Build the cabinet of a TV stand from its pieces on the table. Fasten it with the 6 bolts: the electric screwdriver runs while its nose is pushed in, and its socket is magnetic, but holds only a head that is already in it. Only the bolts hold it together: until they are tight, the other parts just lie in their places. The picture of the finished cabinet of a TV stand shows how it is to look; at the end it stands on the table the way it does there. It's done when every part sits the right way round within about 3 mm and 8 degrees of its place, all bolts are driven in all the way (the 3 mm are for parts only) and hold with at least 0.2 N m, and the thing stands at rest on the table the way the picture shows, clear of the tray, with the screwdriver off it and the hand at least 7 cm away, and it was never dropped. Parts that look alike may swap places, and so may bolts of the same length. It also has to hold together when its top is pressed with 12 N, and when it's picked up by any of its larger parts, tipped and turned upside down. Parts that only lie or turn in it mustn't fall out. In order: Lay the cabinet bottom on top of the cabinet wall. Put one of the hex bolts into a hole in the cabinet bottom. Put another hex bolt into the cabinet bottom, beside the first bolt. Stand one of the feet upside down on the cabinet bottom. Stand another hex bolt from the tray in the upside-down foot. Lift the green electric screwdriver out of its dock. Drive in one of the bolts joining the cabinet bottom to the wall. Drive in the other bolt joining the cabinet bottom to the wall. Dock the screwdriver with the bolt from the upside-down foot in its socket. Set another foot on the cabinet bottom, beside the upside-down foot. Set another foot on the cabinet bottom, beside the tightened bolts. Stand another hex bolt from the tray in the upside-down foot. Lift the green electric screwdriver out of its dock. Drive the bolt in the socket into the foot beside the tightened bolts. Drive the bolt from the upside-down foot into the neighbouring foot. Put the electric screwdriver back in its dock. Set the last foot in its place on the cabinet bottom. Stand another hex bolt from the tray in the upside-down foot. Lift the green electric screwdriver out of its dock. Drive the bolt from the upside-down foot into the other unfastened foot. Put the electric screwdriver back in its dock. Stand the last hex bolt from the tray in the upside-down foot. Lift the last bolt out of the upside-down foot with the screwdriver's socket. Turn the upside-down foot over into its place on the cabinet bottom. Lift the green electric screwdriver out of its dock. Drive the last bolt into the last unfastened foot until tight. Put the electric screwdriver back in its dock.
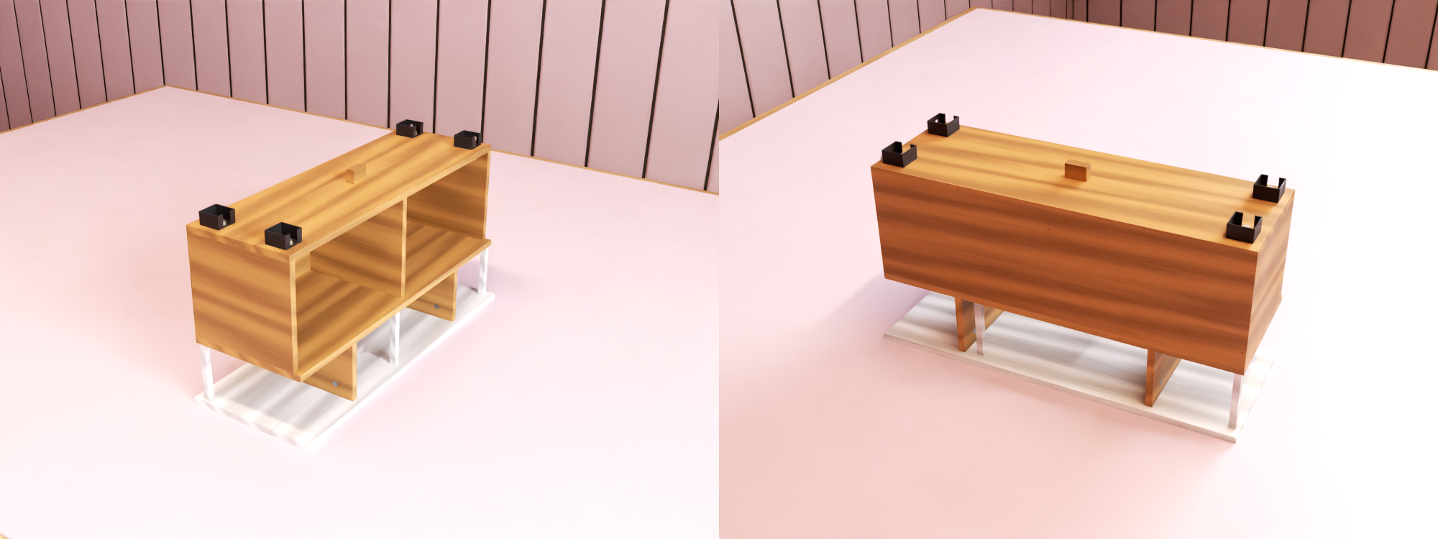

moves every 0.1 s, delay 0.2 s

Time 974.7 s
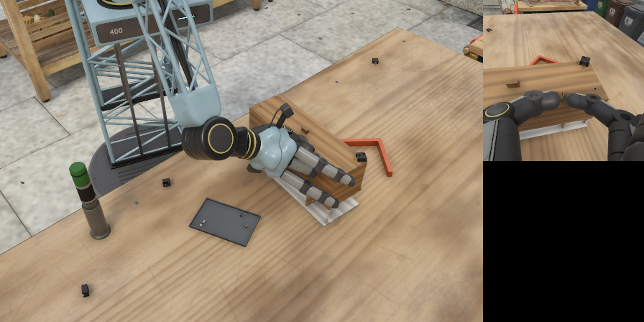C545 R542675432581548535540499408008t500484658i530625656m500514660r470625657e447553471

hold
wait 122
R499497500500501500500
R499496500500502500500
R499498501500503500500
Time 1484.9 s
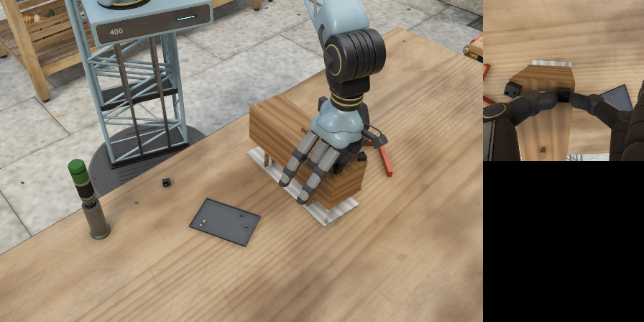C545 R552676422502600498419500441016t500479658i530619662m500518660r470615664e508556519

hold
hold
hold
hold
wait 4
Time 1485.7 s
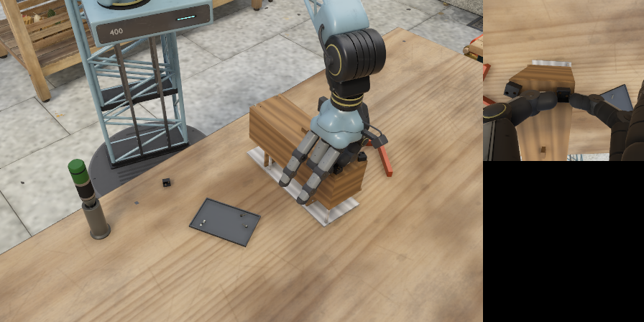C545 R552676422502600498419500441016t500479658i530619662m500518660r470615664e508556519

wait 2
R500501500
R501501500
R501501500
R501501500
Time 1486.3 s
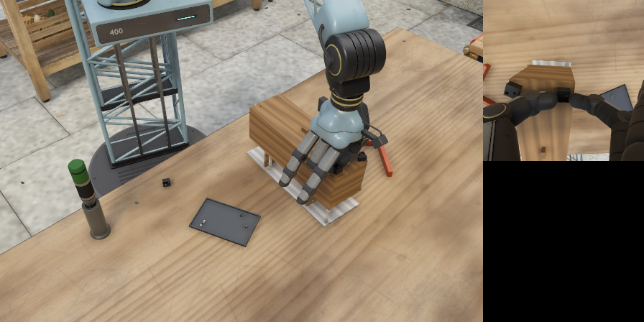C545 R552676422502600498419500441016t500479658i530619662m500518660r470615664e508556519

hold
R500501500
hold
R499501500
